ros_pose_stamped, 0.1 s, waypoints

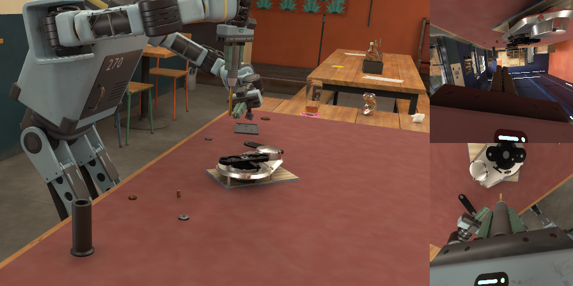R 500 -33 320, 0 0 -100, -51 -86 0, 31. L 498 66 147, -1 -95 -31, 95 -10 29, 2. Base. Camera 906 -1508 532, -28 92 -29, 95 31 6
right_pose: {position: {x: 0.5003, y: -0.0326, z: 0.3197}, orientation: {x: -0.964, y: 0.265, z: 0.000, w: 0.002}}
right_gripper: {position: 0.0312}
left_pose: {position: {x: 0.4980, y: 0.0664, z: 0.1469}, orientation: {x: 0.655, y: 0.475, z: -0.347, w: 0.473}}
left_gripper: {position: 0.0019}
base: {forward: 0.0000, left: 0.0000, turn_left: 0.000}

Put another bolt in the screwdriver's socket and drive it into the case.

right_pose: {position: {x: 0.5001, y: -0.0325, z: 0.3213}, orientation: {x: -0.966, y: 0.259, z: 0.000, w: 0.004}}
right_gripper: {position: 0.0003}
left_pose: {position: {x: 0.4991, y: 0.0464, z: 0.1489}, orientation: {x: 0.608, y: 0.506, z: -0.393, w: 0.469}}
left_gripper: {position: 0.0000}
base: {forward: 0.0000, left: 0.0003, turn_left: 0.000}
